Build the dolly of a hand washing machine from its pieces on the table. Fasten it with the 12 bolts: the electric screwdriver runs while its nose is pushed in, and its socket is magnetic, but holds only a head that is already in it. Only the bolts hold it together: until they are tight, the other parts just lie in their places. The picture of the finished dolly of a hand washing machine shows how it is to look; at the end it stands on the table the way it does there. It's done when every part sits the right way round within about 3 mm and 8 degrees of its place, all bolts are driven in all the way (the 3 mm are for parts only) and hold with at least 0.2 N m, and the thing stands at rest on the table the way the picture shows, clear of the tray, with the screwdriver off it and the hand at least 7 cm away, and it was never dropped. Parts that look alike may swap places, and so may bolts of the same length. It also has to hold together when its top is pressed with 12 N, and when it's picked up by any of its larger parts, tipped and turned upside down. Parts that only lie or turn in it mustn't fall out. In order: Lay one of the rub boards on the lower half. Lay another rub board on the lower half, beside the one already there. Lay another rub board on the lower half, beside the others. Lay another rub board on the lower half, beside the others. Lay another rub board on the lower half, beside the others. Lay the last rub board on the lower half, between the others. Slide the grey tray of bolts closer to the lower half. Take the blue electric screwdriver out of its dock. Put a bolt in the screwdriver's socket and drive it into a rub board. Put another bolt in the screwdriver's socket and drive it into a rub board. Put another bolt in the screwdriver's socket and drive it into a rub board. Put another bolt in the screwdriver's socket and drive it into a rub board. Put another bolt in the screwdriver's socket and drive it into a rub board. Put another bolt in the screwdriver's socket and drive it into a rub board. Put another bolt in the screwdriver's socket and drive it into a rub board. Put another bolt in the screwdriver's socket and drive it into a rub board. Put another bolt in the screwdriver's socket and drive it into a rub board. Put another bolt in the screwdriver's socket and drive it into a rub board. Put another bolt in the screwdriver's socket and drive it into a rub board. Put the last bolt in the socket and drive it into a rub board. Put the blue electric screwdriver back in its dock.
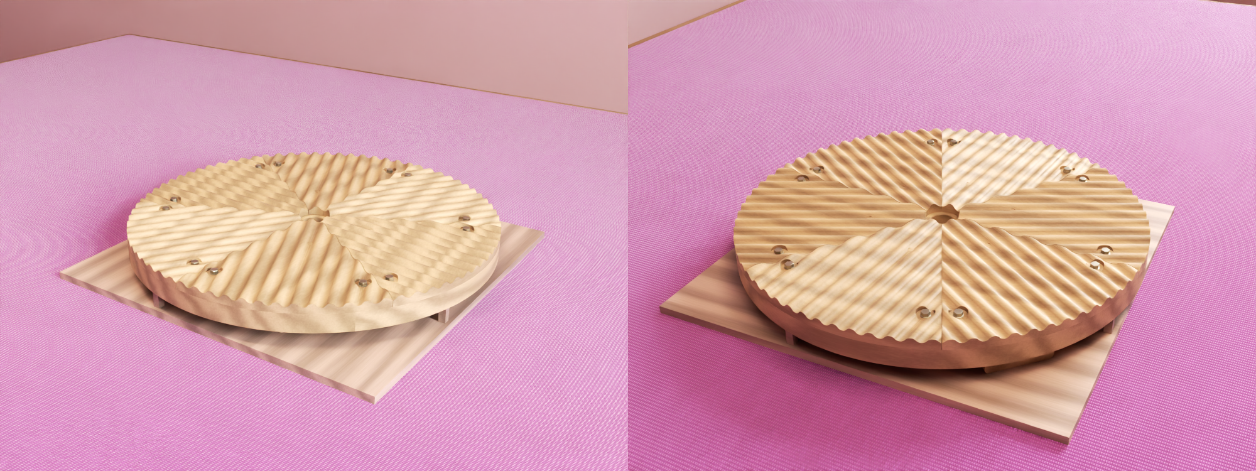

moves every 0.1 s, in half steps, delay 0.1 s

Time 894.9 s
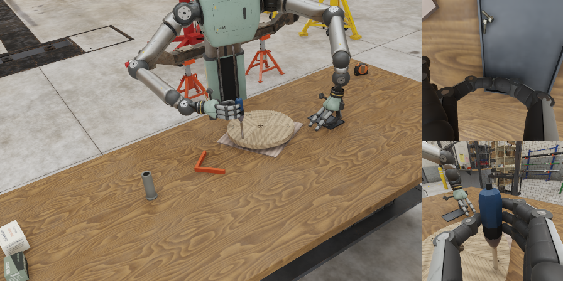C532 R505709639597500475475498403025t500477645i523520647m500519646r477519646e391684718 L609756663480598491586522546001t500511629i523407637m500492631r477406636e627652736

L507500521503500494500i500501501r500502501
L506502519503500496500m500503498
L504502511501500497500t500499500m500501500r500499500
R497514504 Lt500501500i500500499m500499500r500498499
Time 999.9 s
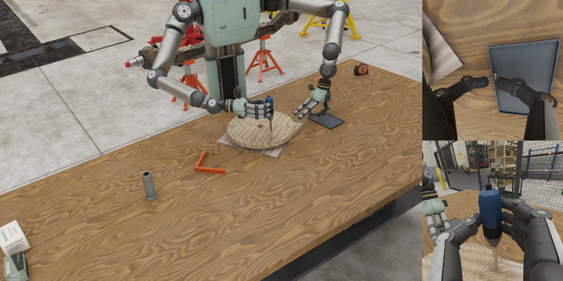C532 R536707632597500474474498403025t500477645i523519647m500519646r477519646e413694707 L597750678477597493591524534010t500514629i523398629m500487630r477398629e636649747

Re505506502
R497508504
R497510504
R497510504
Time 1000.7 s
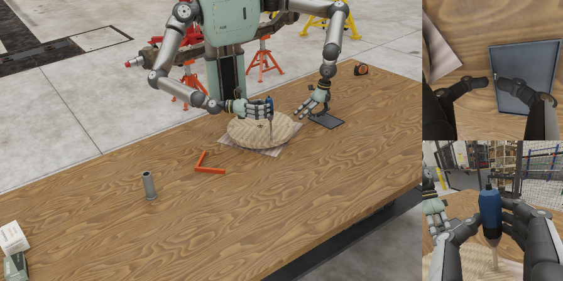C532 R536707632597500474474498403025t500477645i523519647m500519646r477519646e414695707 L597751678477597493591524535010t500514629i523398629m500487630r477398629e635650746

L500512500500494500500
R497512504 L500512500
L500512500
R496512502 L500508500
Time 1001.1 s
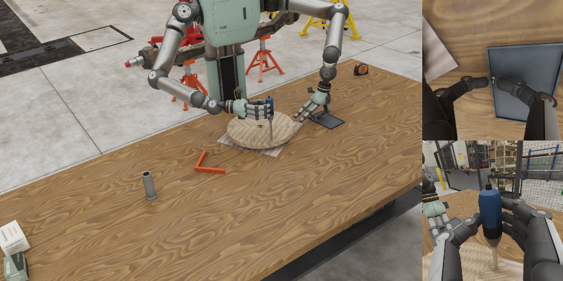C532 R536708632597500475475498403025t500477645i523519647m500519646r477519646e414695707 L597754677477597492589524538010t500514629i523398629m500487630r477398629e635652746

R498514501 L498504501
hold
Lt500497500m500503500
Lt500495500m500505500
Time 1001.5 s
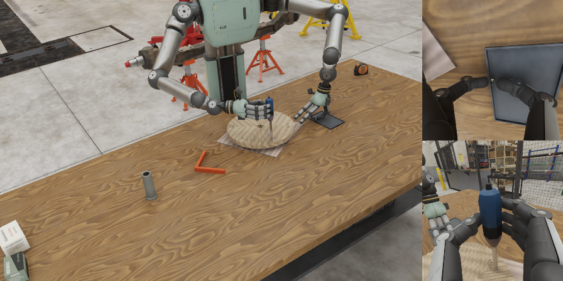C532 R536708632597500475475498403025t500477645i523519647m500519646r477519646e414695707 L597756677477597492589524538010t500514629i523398629m500487630r477398629e635652746

R497514504
Lt500496500m500505500
Lt500496500m500505500
Lt500501499m500501499
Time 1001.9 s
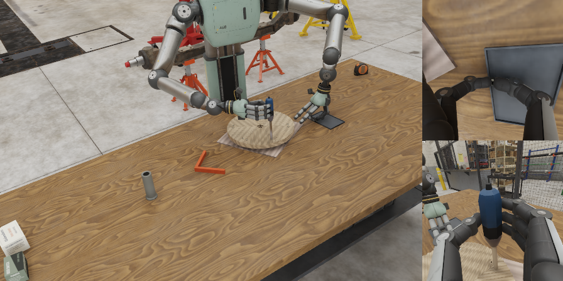C532 R536708632597500475475498403025t500477645i523519647m500519646r477519646e414695707 L597756677477597492589524538001t500510629i523398629m500491631r477398629e635652746

R499514503 Lt500499498i500503502m500503497r500503503
Li500505504r500506505
R497514504 L501500502t500498499i500506505m500504498
R497514504 L504500503i500505504m500504499
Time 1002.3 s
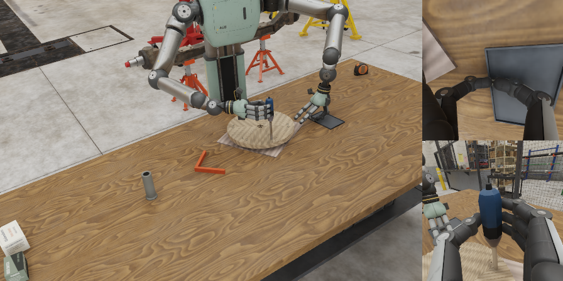C532 R536708632597500475475498403025t500477645i523519647m500519646r477519646e414695707 L597756677477597492589524538001t500511629i523400631m500492630r477400631e635652746

Rm500482493 L506498503i500506504r500505504
L512498505501500497500i500505504r500505504
L515498506502500495500
R497514504 L517498507503500494500r500502501
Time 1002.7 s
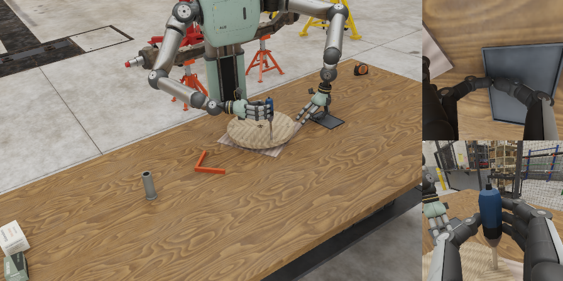C532 R536708632597500474474498403025t500477645i523519647m500519646r477519646e414695707 L598756678478597493590523538001t500511629i523407636m500492631r477406636e635652746

L517500507503500494500
R497514504 L517500507502500495500
L513500507502500495500t500499499m500502499
R499516503 L507500505501500497500t500499500m500501500
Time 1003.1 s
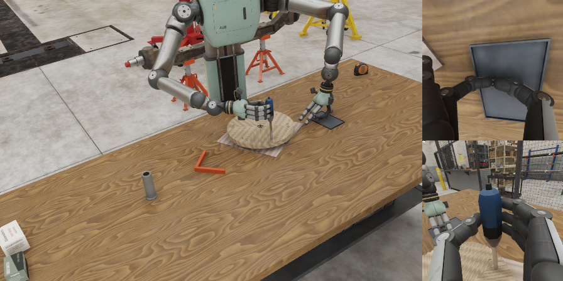C532 R536709632597500474474498403025t500477645i523519647m500519646r477519646e414695707 L602756679482598494591519538001t500511629i523408638m500492631r477408638e635651746

Lt500501500m500499500
Lr500500501
Lt500502500m500498500
R497514504 Lt500502500m500498500
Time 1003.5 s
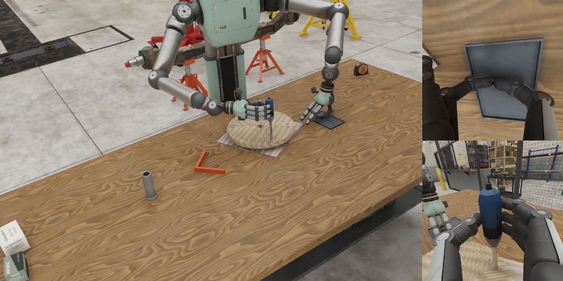C532 R536709632597500474474498403025t500477645i523519647m500519646r477519646e415695707 L603756680483598495591517538002t500511629i523408638m500491631r477408637e635651746

Lt500504500i500495496m500496500r500497497
hold
Lt500504500i500496497m500497500
L498500501
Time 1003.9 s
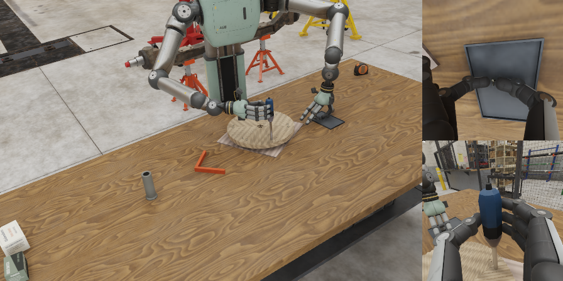C532 R536709632597500474474498403025t500477645i523519647m500519646r477519646e415695707 L603756680483598495591517538008t500514629i523405636m500488631r477406636e635651746

R497514504 L498496501
Rm500481492 L498490501501500497500
Rt500529487i500481492m500479491r500479491 L500484500503500496500t500500501i500499499r500498499
Rt500530486m500480492r500480492 L499478498504500498500t500499500i500496497r500496497
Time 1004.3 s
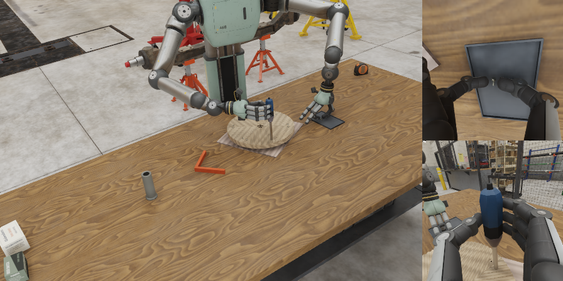C532 R536709632597500475475498403025t500478644i523520647m500520646r477520646e415695707 L603755680484599495591517538012t500516629i523404634m500487631r477404634e635651746

Ri500482493 L500478496505500497500i500495496r500495496
Ri500483494 L500488491510500497500i500496496
L500496491510500497500t500499500i500498498r500497497
Li500498498r500498498
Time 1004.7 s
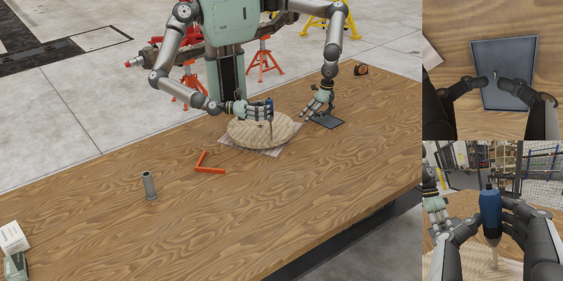C532 R536709632597500475475498403025t500477645i523520647m500519646r477519646e415695707 L603752679486599499591513539011t500515629i523399631m500487631r477400631e633649743

R497516504 L500498500502500499500
hold
R500514504
Li500497497
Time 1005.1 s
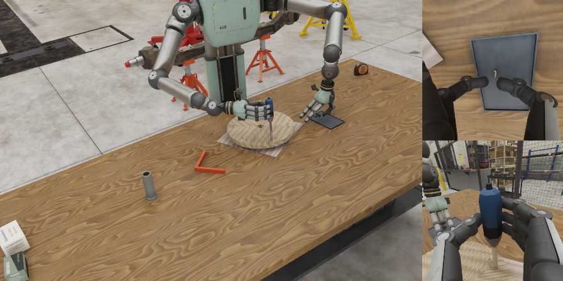C532 R536709632597500474474498403025t500477645i523520647m500519646r477519646e415695707 L604751678487599502591511539010t500515629i523400631m500487631r477398629e631649741

R497516504
R497508504
R497496504
R499482503
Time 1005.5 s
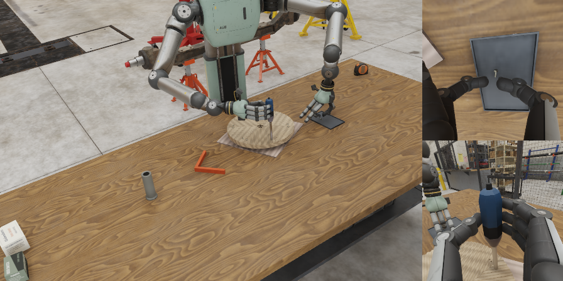C532 R536709632597500474474498403025t500477645i523520647m500519646r477519646e414695707 L604751678487599502591511539010t500515629i523400631m500487631r477398629e631649741

R499470503
R498448508502502499500
R496430518506508494500
R499440539514518488500
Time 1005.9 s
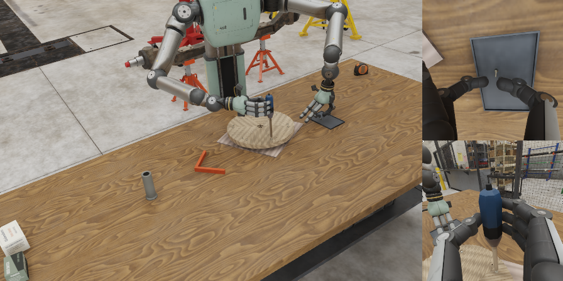C532 R536703633597501474474499403025t500477645i523520647m500519646r477519646e412694707 L604752678487599502591511539010t500515629i523400631m500487631r477398629e632649741

R499458560523530480500e482540560
R498472572530536472500
R497478574530538468500
R498482572527536467500
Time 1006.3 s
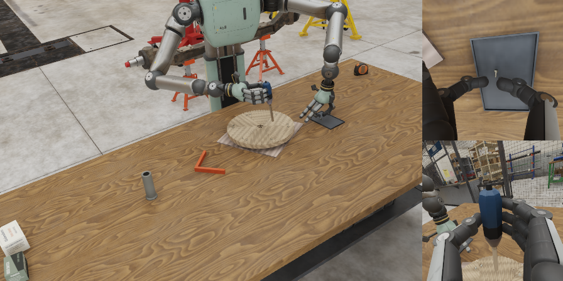C532 R536693643589494455457519412025t500477645i523520647m500519646r477519646e408701719 L604751678487599502591511539010t500515629i523400631m500487631r477398629e632649741

R499482564523532467500
R501486552517524473500e542548573
R501490536513518482500
R498494517506510490500
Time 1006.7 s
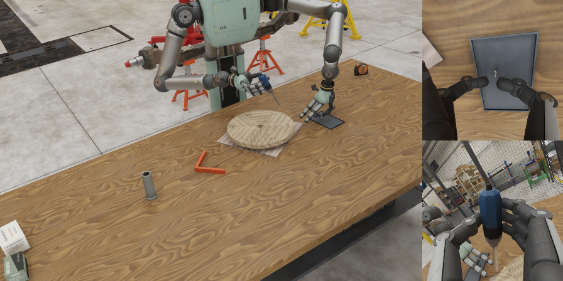C532 R535689657574486434445545429025t500477645i523520647m500519646r477519646e415714738 L604751678487599502591511539010t500515629i523400631m500487631r477398629e632649741

hold
R499498503
hold
hold
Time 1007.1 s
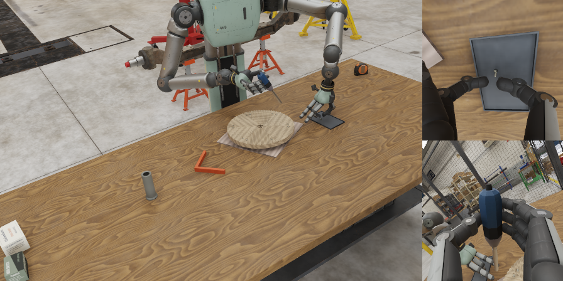C532 R535689658570485430444549433025t500477645i523520647m500519646r477519646e418716742 L604752678487599502591511539010t500515629i523400631m500487631r477398629e631649741

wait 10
Rr500480492
hold
hold
hold
hold
hold
hold
L498502501i500498498m500502499
L499508503t500497499i500499499m500505498r500501501
L500512504500498500500t500495497i500502501m500508495r500503503
